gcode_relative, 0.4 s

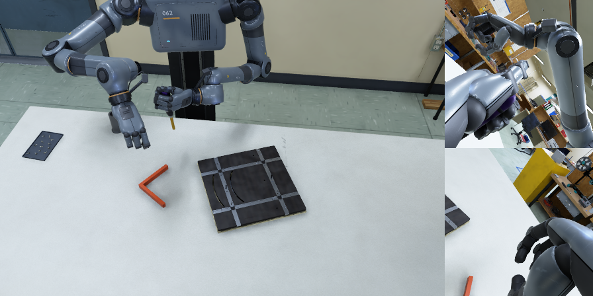R 608 -153 272, 0 1 -100, 93 36 0, 6, tips 17 30 107, 25 62 109, 6 44 74, -13 40 67. L 371 -127 288, -33 -93 17, -94 32 -8, 0, tips 68 -95 79, 25 -48 85, 6 -41 77, -13 -42 76. Base. Camera 1411 43 1087, -69 5 -73, 7 100 0

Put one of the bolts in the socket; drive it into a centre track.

T1 G91 G1 X-16.6 Y-39.8 Z-16.7 A-0.1 B0.0 C17.3 S3.8
T1 M100 (index) -0.1 -0.9 0.0
T2 G91 G1 X-0.3 Y0.0 Z-0.3
